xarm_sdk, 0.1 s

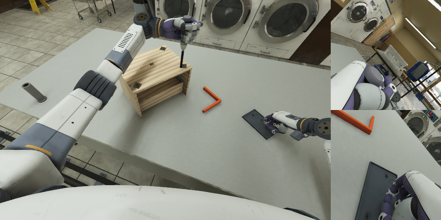R 468 -457 19, 7 2 -100, 94 34 7, 0, tips 18 41 106, 19 54 108, 6 45 63, -10 43 57, -22 41 52. L 596 -64 372, -79 -61 -2, -61 79 -7, 0, tips 35 -65 102, 20 -39 67, 5 -38 67, -9 -33 63, -21 -31 60. Base. Camera 120 6 588, 58 5 -81, 9 -100 0
right.set_servo_cartesian([467.6, -457.4, 18.6, 175.8, 0.2, 110.0])
right.set_gripper_position(0)
right.move_thumb(18.1, 40.7, 105.7)
right.move_index(18.9, 53.7, 107.6)
right.move_middle(6.3, 44.7, 63.5)
right.move_ring(-9.8, 42.6, 56.7)
right.move_little(-21.5, 41.1, 51.6)
left.set_servo_cartesian([596.1, -64.0, 372.4, -105.1, -85.9, 143.0])
left.set_gripper_position(0)
left.move_thumb(34.9, -65.3, 101.9)
left.move_index(20.2, -39.2, 66.8)
left.move_middle(5.2, -37.8, 66.8)
left.move_ring(-9.2, -32.9, 62.8)
left.move_little(-21.4, -31.3, 60.4)
base.move(0.0, 0.0, 0.0)

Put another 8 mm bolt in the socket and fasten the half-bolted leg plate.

right.set_servo_cartesian([468.5, -456.3, 24.6, 175.9, 0.2, 109.9])
right.move_thumb(18.0, 43.9, 103.6)
right.move_index(19.4, 50.7, 106.4)
right.move_middle(6.3, 44.0, 64.2)
right.move_ring(-10.7, 42.4, 57.0)
right.move_little(-20.9, 40.4, 52.2)
left.set_servo_cartesian([598.9, -62.7, 368.7, -91.5, -86.6, 129.5])
left.move_thumb(34.3, -68.6, 99.8)
left.move_index(20.7, -46.1, 56.8)
left.move_middle(5.5, -45.9, 55.9)
left.move_ring(-10.4, -43.5, 53.4)
left.move_little(-22.1, -39.7, 48.4)
